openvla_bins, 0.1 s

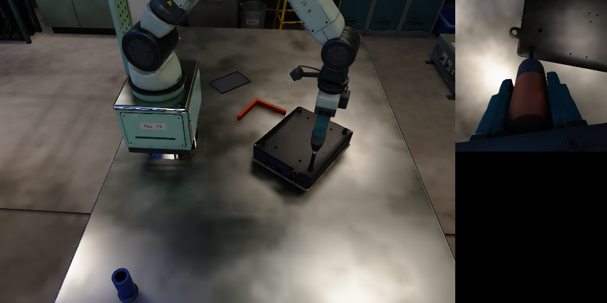R 243 -65 911, 0 71 71, 33 -67 67, 37. Camera 831, -1 -71 -71

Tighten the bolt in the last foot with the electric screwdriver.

128 129 129 128 128 128 0
